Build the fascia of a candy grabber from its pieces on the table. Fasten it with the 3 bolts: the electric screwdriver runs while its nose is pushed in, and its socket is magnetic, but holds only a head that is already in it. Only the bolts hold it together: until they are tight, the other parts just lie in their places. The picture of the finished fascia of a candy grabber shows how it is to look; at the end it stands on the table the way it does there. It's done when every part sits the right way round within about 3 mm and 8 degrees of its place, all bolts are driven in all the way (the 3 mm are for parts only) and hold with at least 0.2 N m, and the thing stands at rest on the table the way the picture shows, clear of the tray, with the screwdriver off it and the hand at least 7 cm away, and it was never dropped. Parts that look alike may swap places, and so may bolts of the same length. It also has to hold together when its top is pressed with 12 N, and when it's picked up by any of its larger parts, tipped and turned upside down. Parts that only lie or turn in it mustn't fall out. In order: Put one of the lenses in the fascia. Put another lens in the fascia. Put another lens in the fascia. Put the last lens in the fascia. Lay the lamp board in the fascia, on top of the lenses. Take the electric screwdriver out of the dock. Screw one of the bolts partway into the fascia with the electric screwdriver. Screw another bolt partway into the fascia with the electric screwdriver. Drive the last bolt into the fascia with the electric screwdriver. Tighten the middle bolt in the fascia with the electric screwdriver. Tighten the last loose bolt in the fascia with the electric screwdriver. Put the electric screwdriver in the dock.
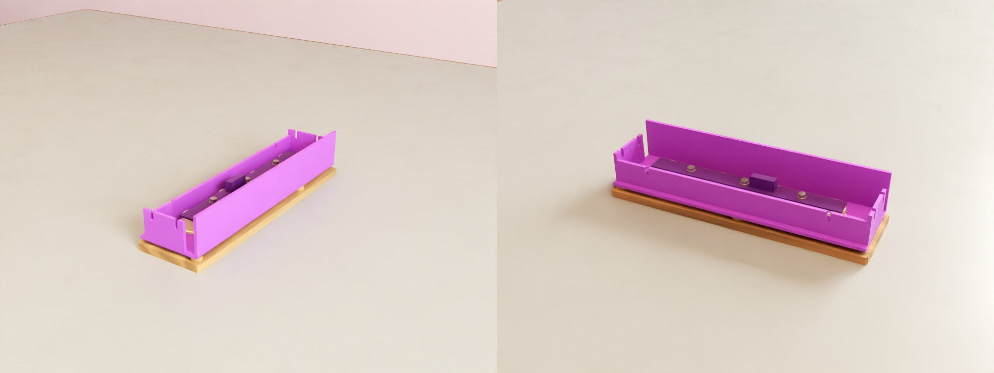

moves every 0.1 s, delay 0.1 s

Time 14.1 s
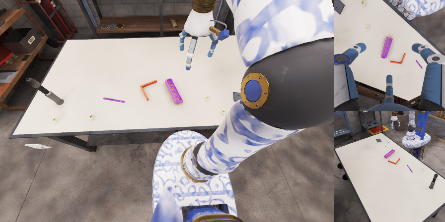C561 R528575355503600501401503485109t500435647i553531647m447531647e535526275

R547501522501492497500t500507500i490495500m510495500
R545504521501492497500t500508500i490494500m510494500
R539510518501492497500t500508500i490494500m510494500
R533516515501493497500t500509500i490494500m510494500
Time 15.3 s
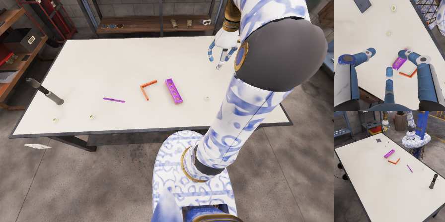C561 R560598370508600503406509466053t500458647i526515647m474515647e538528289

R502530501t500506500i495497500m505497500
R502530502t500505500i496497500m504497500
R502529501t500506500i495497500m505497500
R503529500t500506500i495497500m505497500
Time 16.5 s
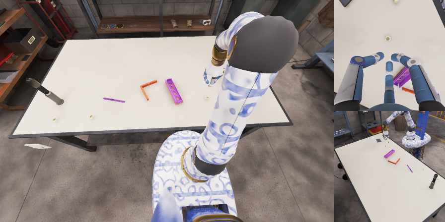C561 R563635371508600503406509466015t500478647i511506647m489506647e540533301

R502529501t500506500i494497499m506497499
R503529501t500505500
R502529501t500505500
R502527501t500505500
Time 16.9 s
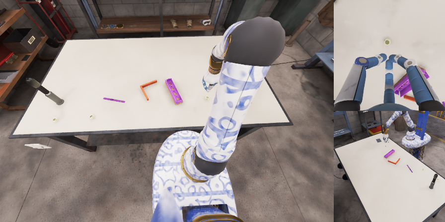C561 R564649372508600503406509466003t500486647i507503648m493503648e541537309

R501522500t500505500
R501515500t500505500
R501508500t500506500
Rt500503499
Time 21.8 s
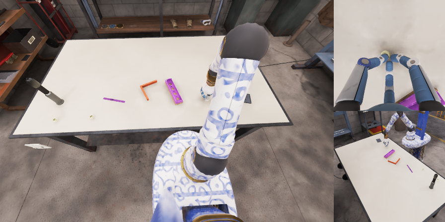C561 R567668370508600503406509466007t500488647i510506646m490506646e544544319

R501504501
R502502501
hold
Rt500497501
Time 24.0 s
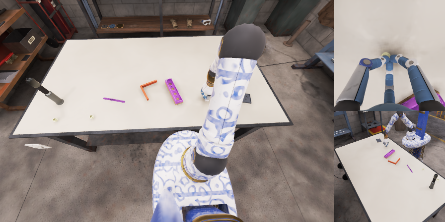C561 R567668370508600504407509466001t500492646i507504646m493504646e544544318

R493471502m505496497
R488467505t500505498
R476472512498500503500
R464482519497500506500
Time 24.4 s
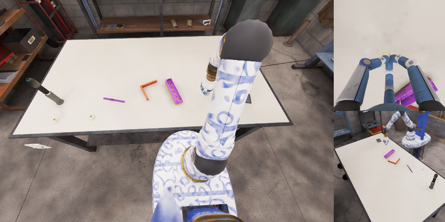C561 R563657372508600504407509466001t500492646i507504646m493504646e542540313

R458493523497500507500
R455499524497500508500
R454501524497500508500
R454501523497500508500i496496497
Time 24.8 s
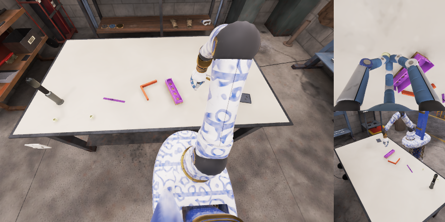C561 R545654382498600499406498466000t500492646i507504646m493504646e539542317

R453500522498500508500t500505497m504496497
R454500523498500508500
R454501523498500508500e489518519
R455501523498500508500
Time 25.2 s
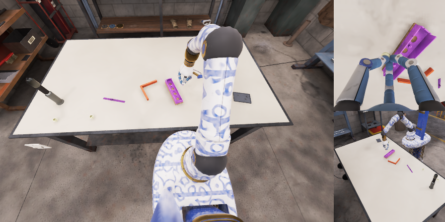C561 R522654393486599495407485466000t500492646i507504646m493504646e534550326

R458500521498500508500m504496498
R465501517498500507500
R475505512499500505500
R486507507
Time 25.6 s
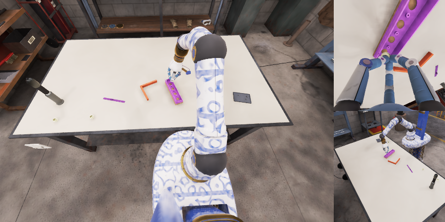C561 R507655400477597491409476466000t500492646i507504646m493504646e531558333

hold
R499501501t500506497
hold
hold
hold
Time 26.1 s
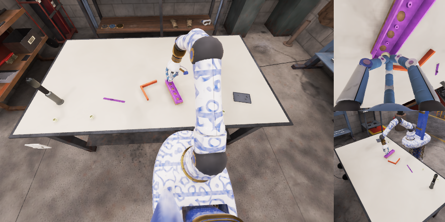C561 R505656401477597492409475466000t500492646i507504646m493504646e530559334

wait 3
Ri497496498
hold
hold
Rm503496497
hold
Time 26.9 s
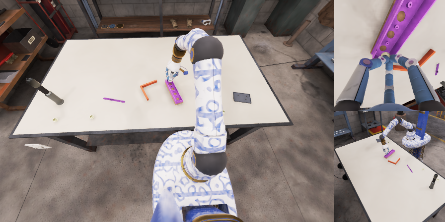C561 R506656401477597492409475466000t500492646i508504646m493504646e530559334

R500503500
R499510500501500498500m503496498
R499516500501500497500
R499516500501500497500
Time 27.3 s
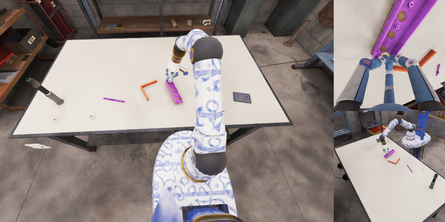C561 R505658401477597492409476466001t500492646i508504646m492504646e530560334

R499513500501500497500
R499509500
R499506499501500498500
R501504500
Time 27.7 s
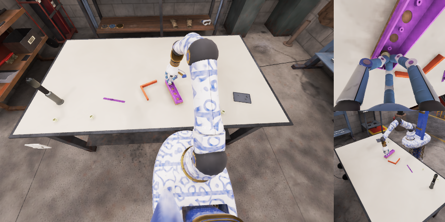C561 R505664401481598493408480466001t500492646i507504646m492504646e527562336

R501502500
R501502500
R501501500501500499500
R502501501
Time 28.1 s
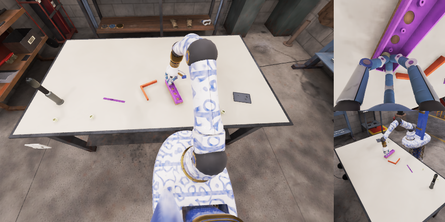C561 R505665401482598494408481466001t500492646i508504646m492504646e527562336

R502500501501500498500
R501501500501500497500
R499501499501500497500
R499501499501500498500
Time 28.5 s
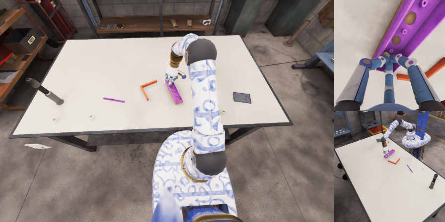C561 R506666401485599495407485466001t500492646i507504646m492504646e526562335

R499501499501500498500
hold
hold
R500501500
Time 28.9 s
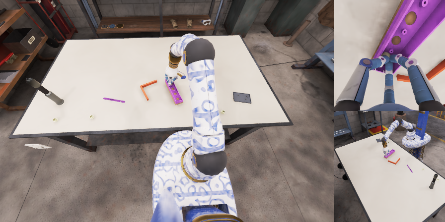C561 R506666401488599497407487466001t500492646i507504646m492503646e525561335

hold
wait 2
Rt500503499i499498499m502498499
Rt500499500i501500500m499500500
Ri501501500m499501500
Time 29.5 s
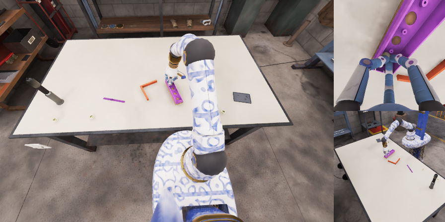C561 R506666401488599497407487466001t500492646i508504646m492504646e525561335

Rt500498500i502501500m498501500
hold
Rt500499500i501500500m499500500
R500500500t500496500i503502500m496502500
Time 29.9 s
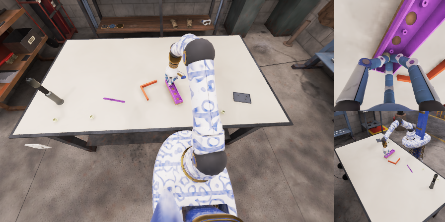C561 R506666401488599497407487465002t500491645i509504646m491504646e525561335

R500499500t500495500i504502500
R500498500t500495501m495503501
R500497500t500495501i504503501
R501495500t500495502
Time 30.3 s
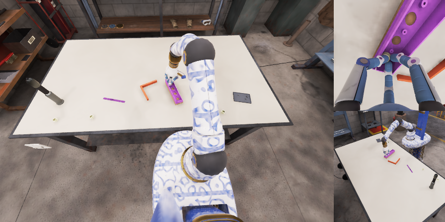C561 R506665401488599497407487465007t500489645i511505645m488504646e525561335

R501494500i502503501m498503501
R501492500i500502500m501502500
R502489501t500503499i494498498m506498498
R501484501t500505498i493496497m508496497
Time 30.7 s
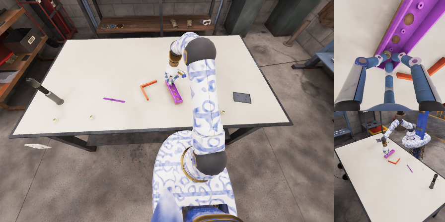C561 R506662401488599497407487465014t500485646i513507646m487507647e525560334

R499480501t500505498m507496497
R498480500t500499501i503501501m497502501
R498484500t500497502
R499490500i504503502
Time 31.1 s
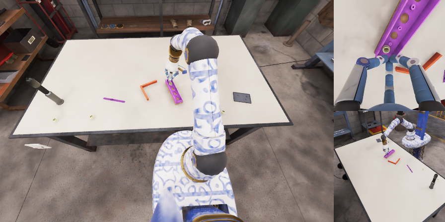C561 R506655402488599497407488466005t500488645i509505645m492505645e526557332

hold
R500499500i501501501
hold
hold
hold
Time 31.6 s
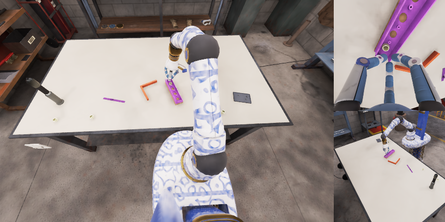C561 R506653402488599497407487465012t500486647i512507647m488507646e526556331

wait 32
R500499499t500503500i498499500m501499500
R503494497t500505500i496498500m503498500
R508490494t500505500
R519492486500500499500t500505500i496497500m504498500e503486488
R529497479500500497500t500505500i496497500m504498500
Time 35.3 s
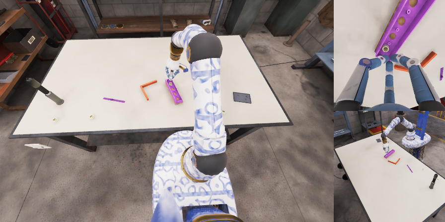C561 R508651400488599497407488465005t500491647i509506647m490506646e526554330

R536499474501500497500t500505500i496497500m504498500
R540499473501500497500i495497500m504498500
R540498472500500497500t500502499i498499499m501499500
R540498472500500496500t500507497i493495496m506496497
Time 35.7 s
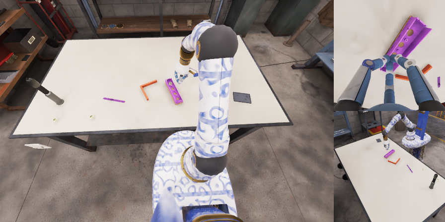C561 R524650389492600499407492465000t500493648i507504648m493505647e530546322

R540499471501500496500t500508496i491494494m508495495
R540501470501500497500t500508496i490494494m509495495
R539501470500500497500
R538500471500500496500
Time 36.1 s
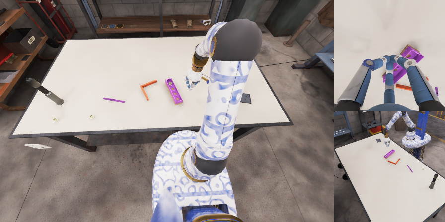C561 R543650375497600500406497465000t500494647i506504647m493505647e537538311

R538500472500500496500
R540500472500500497500
R540500472500500497500
R540500472501500496500
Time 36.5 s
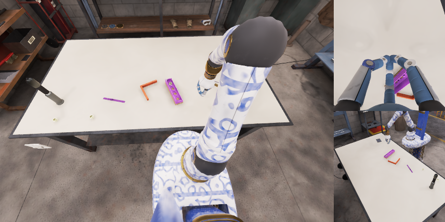C561 R559650363501600501406502465000t500494647i506504647m494505647e542534303

R539500472501500496500
R539499472501500497500
R539499471500501497500
R537501472500501497500
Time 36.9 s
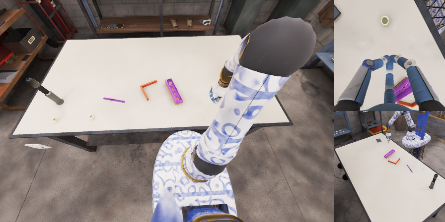C561 R574650352505600503406506465000t500494647i506504647m494505647e545532298

R528508479500500497500
R519515486
R510518492
R506516496
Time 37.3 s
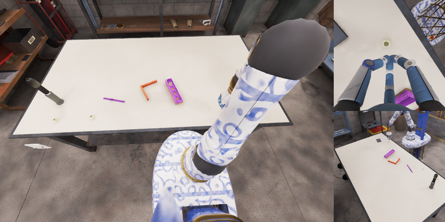C561 R585655344508600503406509466000t500494647i506504647m494505647e549532297

R502510499
hold
hold
hold
hold
